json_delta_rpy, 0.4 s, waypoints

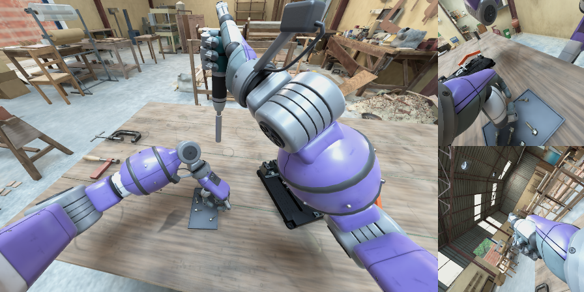R 474 126 485, 14 98 16, 98 -16 11, 0, tips 54 100 78, 22 35 61, 5 32 59, -11 29 56. L 404 68 22, -21 3 -98, 14 99 1, 4, tips 18 -33 106, 18 -61 108, 6 -43 74, -10 -40 66. Base. Head 10 42. Camera 182 15 515, 73 13 -67, 18 -98 0

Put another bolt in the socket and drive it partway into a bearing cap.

{"right": {"position": {"x": -32.5, "y": 36.3, "z": 18.5}, "rotation": {"roll": -0.1, "pitch": 0.2, "yaw": 7.7}, "thumb": {"thumb_x": -0.1, "thumb_y": 0.0, "thumb_z": 0.1}, "index": {"index_x": -0.3, "index_y": 2.3, "index_z": -1.7}, "middle": {"middle_x": -0.1, "middle_y": 4.5, "middle_z": -3.1}, "ring": {"ring_x": 0.3, "ring_y": 2.6, "ring_z": -2.9}}, "left": {"position": {"x": 0.0, "y": 0.0, "z": 0.3}, "thumb": {"thumb_x": -0.5, "thumb_y": 0.2, "thumb_z": 0.1}, "index": {"index_x": 0.0, "index_y": 0.2, "index_z": -0.1}, "middle": {"middle_x": -0.2, "middle_y": 0.0, "middle_z": -0.7}, "ring": {"ring_x": 0.0, "ring_y": 0.0, "ring_z": 0.1}}, "base": {"forward": -0.1, "left": -0.2, "turn_left": 0.0}}
